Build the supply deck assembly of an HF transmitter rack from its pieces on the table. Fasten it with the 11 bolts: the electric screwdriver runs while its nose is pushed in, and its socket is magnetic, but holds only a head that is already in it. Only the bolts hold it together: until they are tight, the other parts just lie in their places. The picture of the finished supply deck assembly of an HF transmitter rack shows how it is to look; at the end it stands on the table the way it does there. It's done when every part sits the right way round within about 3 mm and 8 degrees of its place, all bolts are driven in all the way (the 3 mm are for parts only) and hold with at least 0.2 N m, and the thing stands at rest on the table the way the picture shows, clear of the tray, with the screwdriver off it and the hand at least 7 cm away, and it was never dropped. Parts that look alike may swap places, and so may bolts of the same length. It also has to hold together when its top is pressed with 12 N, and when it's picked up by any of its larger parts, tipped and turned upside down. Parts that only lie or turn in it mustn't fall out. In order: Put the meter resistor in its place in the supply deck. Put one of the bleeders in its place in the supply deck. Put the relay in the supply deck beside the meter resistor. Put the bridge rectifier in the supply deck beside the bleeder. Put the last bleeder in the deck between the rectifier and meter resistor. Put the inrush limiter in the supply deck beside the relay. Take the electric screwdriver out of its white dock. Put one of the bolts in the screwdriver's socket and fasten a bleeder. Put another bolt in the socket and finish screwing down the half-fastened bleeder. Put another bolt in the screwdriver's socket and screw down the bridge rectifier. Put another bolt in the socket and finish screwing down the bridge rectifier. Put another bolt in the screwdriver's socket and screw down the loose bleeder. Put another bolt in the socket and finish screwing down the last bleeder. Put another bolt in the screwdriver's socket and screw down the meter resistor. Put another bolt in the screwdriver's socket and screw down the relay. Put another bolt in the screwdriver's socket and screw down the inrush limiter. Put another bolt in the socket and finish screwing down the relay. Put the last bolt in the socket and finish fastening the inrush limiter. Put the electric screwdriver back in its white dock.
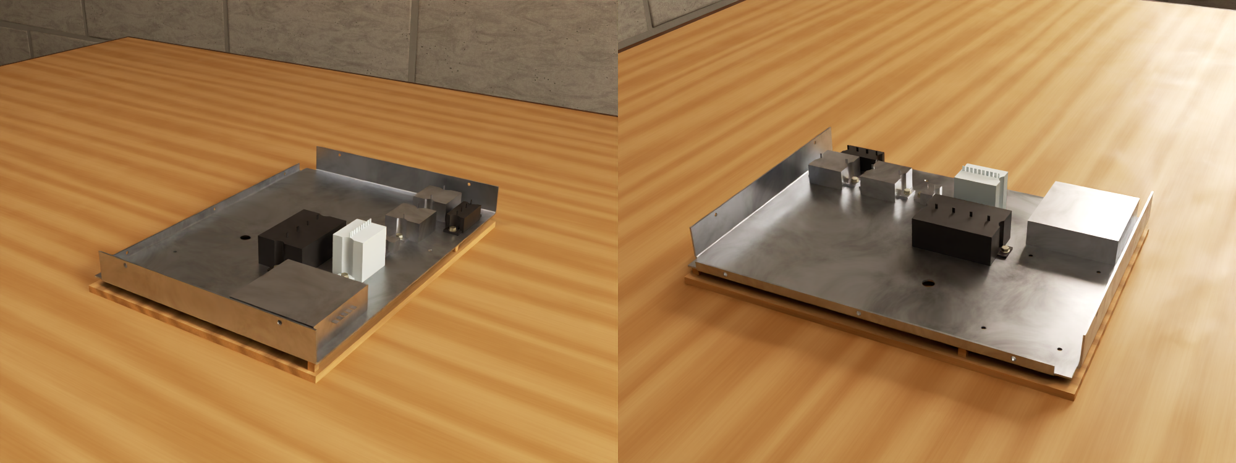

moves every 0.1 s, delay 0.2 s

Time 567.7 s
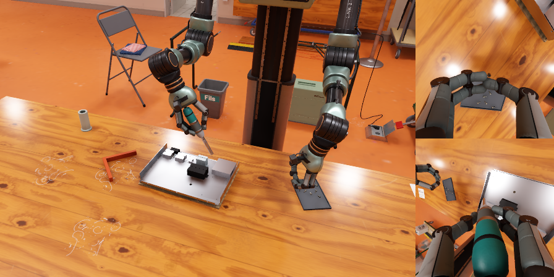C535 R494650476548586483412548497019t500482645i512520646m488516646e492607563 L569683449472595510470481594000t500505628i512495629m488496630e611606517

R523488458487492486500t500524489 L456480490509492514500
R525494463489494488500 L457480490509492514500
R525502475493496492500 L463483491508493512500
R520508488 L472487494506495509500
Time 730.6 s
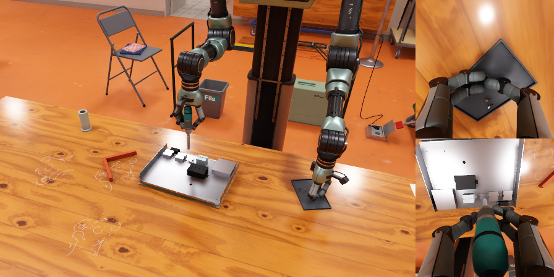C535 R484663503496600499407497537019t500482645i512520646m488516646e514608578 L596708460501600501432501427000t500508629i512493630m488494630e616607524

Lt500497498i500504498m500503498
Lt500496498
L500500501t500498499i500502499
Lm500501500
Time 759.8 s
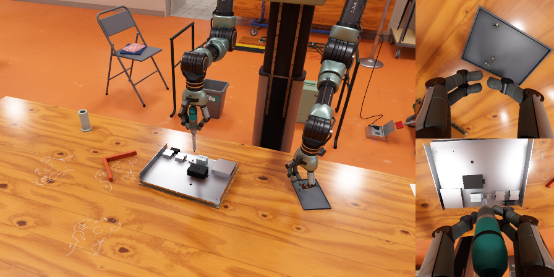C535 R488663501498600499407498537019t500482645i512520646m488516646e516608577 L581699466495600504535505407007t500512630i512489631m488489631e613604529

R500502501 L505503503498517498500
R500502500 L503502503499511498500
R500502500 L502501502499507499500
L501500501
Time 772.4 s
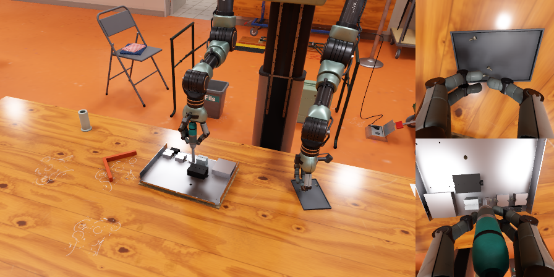C535 R488678501496600499408497538019t500482645i512520646m488516646e516608576 L584702467500600500500500400007t500512630i512489631m488489631e613604530

hold
hold
hold
R500504503
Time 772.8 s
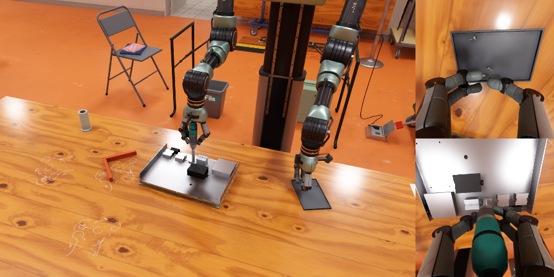C535 R488678501496600499408497538019t500482645i512520646m488516646e516608576 L584702467500600500500500400007t500512630i512489631m488489631e613604530

hold
hold
R501504502
hold
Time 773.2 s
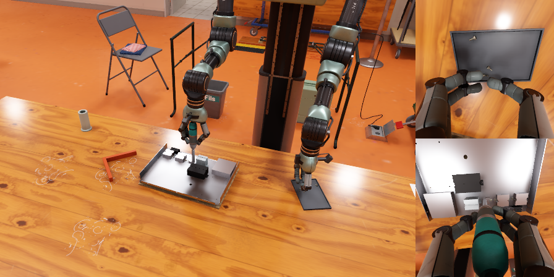C535 R488678501496600499408497538019t500482645i512520646m488516646e516608576 L584702467500600500500500400007t500512630i512489631m488489631e613604530

hold
R500505502
hold
hold
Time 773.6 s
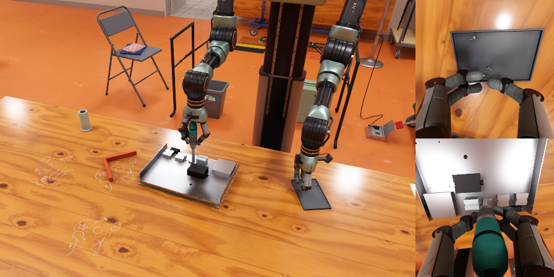C535 R488678501496600499408497538019t500482645i512520646m488516646e516608576 L584702467500600500500500400007t500512630i512489631m488489631e613604530

hold
hold
hold
R501505503
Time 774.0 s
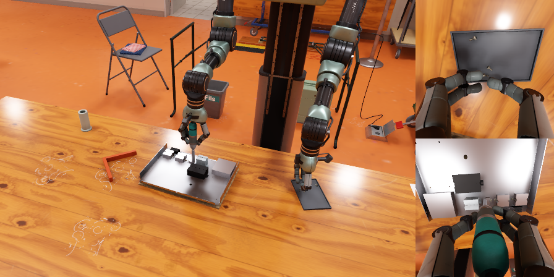C535 R488678501496600499408497538019t500482645i512520646m488516646e516608576 L584702467500600500500500400007t500512630i512489631m488489631e613604530

hold
hold
hold
hold
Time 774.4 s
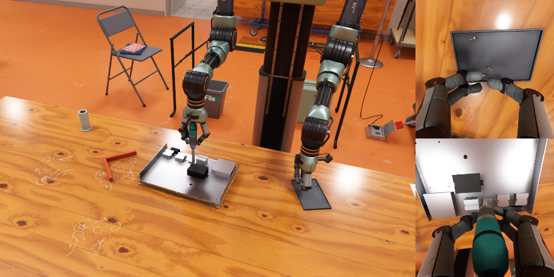C535 R488678501496600499408497538019t500482645i512520646m488516646e516608576 L584702467500600500500500400007t500512630i512489631m488489631e613604530

hold
R501503502
R501500502
R500497502
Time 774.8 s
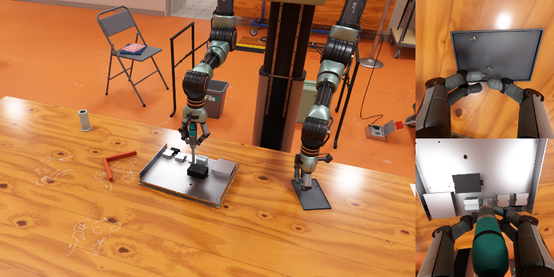C535 R488678501496600499408497538019t500482645i512520646m488516646e516608576 L584702467500600500500500400007t500512630i512489631m488489631e613604530

R500496503
R501495502
R501493501
R501492500m500485494
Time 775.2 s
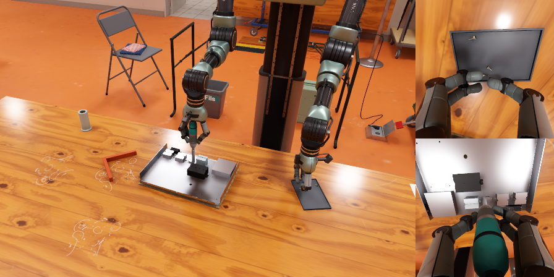C535 R488677501496600500408497538019t500482645i512520646m488516646e516608576 L584702467500600500500500400007t500512630i512489631m488489631e613604530

hold
hold
R500499501
hold
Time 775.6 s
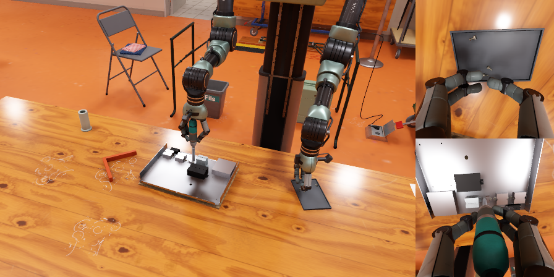C535 R489676501496600499408497538019t500482645i512520646m488516646e516608577 L584702467500600500500500400007t500512630i512489631m488489631e613604530

hold
R501497501
R501490501
R501483501
R500477501
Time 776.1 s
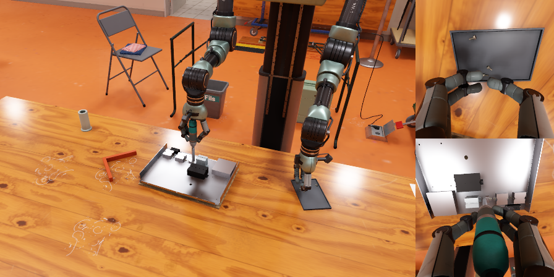C535 R488675501497600499408497538019t500482645i512520646m488516646e516608577 L584702467500600500500500400007t500512630i512489631m488489631e613604530

R500475501
R500478501
R501484501
R501491501
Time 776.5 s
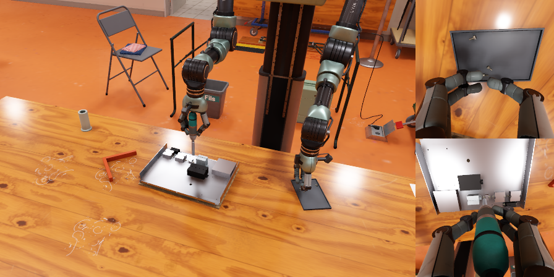C535 R488666501496600499408497538019t500482645i512520646m488516646e516608577 L584702467500600500500500400007t500512630i512489631m488489631e613604530

hold
hold
hold
hold
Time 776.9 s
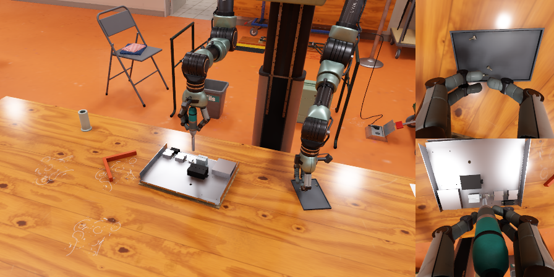C535 R488663501497600499408497538019t500482645i512520646m488516646e516608577 L584702467500600500500500400007t500512630i512489631m488489631e613604530

hold
hold
hold
hold
hold
hold
hold
hold
hold
hold
hold
hold
hold
hold
hold
hold
hold
hold
hold
hold
hold
Rt500524489
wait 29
L501499500500496501500
L502499499501490502500
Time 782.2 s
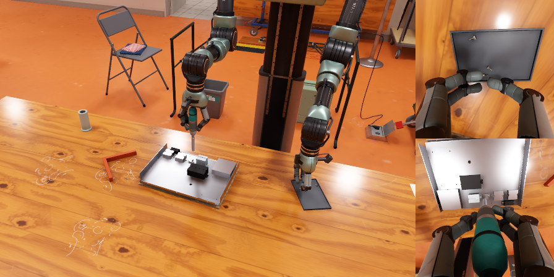C535 R488663501497600499408497538019t500482645i512520646m488516646e516608577 L584702467500600500500500400007t500512630i512489631m488489631e613604530

L502499497502483504500
L503498496502478505500
L504498496502476506500
L503499497502476506500
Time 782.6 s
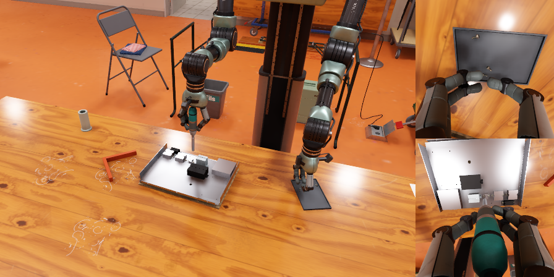C535 R488663501497600499408497538019t500482645i512520646m488516646e516608577 L584702466496600502518503402007t500512630i512489631m488489631e615604529

L502499497502480505500
L502499498502485504500
R500498501 L501498499501491502500
hold
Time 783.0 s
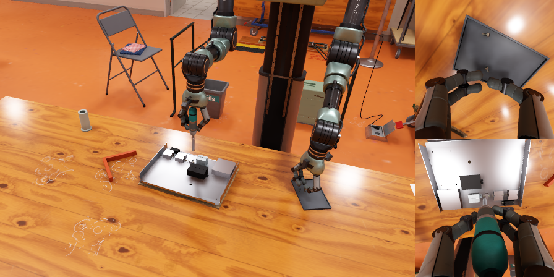C535 R488663501496600499408497538019t500482645i512520646m488516646e516608577 L585702464489599502546507411007t500512630i512489631m488489631e617605528

hold
hold
hold
hold
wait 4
